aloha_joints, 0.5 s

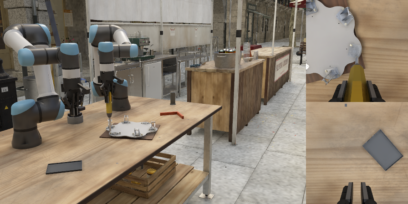R joints -23 -19 122 104 90 -23, 429 -430 232, 0 0 -100, 0 -100 0, 12. L joints 47 20 84 103 90 51, 389 -127 225, 0 2 -100, 7 -100 -2, 29. Camera 1423 -1412 576, -49 84 -23, 86 50 -2
[0.822, 0.354, 1.462, 1.804, 1.578, 0.889, 0.34, -0.395, -0.324, 2.136, 1.812, 1.573, -0.393, 0.14]

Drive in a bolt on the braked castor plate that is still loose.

[0.821, 0.361, 1.491, 1.842, 1.578, 0.888, 0.18, -0.395, -0.324, 2.136, 1.812, 1.574, -0.393, 0.14]
